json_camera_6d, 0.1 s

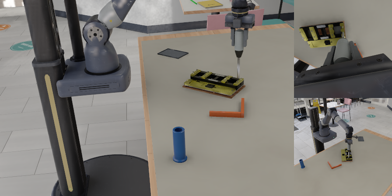R 384 -228 1622, 8 89 44, 88 14 -45, 38. Base. Camera 763, -8 -89 -44
{"arm": {"position": [0.384, -0.228, 1.622], "rotation": [0.461, -0.426, 0.779, 0.884, 0.142, -0.445], "gripper": 0.038}, "base": [0.000, 0.000, 0.000]}

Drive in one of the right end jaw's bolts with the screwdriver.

{"arm": {"position": [0.384, -0.227, 1.622], "rotation": [0.460, -0.428, 0.778, 0.885, 0.146, -0.443], "gripper": 0.000}, "base": [0.000, 0.000, 0.000]}
